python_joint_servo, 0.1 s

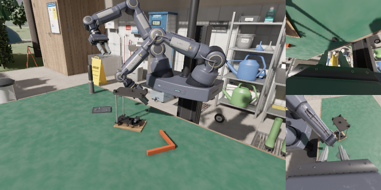R joints 43 17 16 87 17 88 -120, 406 -324 356, 0 71 -71, 100 0 0, 34. L joints -61 91 -24 66 9 87 -9, 293 -89 66, -40 59 -70, -82 -57 -1, 34. Torso joints 563. Base. Camera 1045 528 501, -70 -61 -37, -66 75 3
right.servo_j([0.754, 0.304, 0.278, 1.523, 0.297, 1.532, -2.094])
right.gripper.move(0.034)
left.servo_j([-1.068, 1.580, -0.411, 1.160, 0.165, 1.518, -0.159])
left.gripper.move(0.034)
torso.move(0.563)
base.move(0.000, 0.000, 0.000)

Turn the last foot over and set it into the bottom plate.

right.servo_j([0.753, 0.304, 0.278, 1.523, 0.296, 1.533, -2.092])
left.servo_j([-1.066, 1.585, -0.410, 1.156, 0.165, 1.516, -0.158])
